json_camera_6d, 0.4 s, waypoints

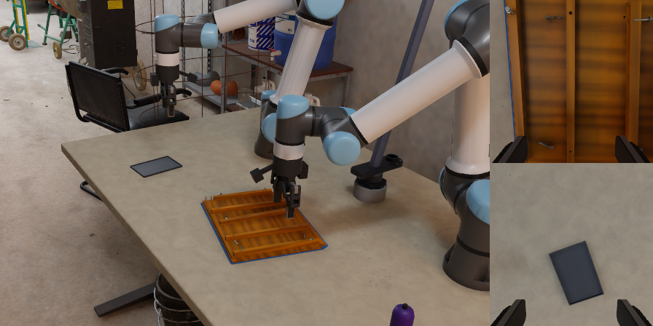R -251 -179 1732, -4 91 42, 32 41 -85, 84. L 102 113 1401, -5 90 43, -31 -42 85, 82. Camera 1547, 4 -90 -43
{"right": {"position": [-0.251, -0.179, 1.732], "rotation": [0.945, -0.100, 0.311, 0.323, 0.413, -0.851], "gripper": 0.084}, "left": {"position": [0.102, 0.113, 1.401], "rotation": [-0.948, 0.091, -0.303, -0.313, -0.419, 0.852], "gripper": 0.082}}

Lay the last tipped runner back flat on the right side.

{"right": {"position": [-0.251, -0.179, 1.732], "rotation": [0.945, -0.099, 0.311, 0.323, 0.413, -0.851], "gripper": 0.084}, "left": {"position": [0.102, 0.097, 1.391], "rotation": [-0.949, 0.096, -0.301, -0.313, -0.418, 0.853], "gripper": 0.085}}
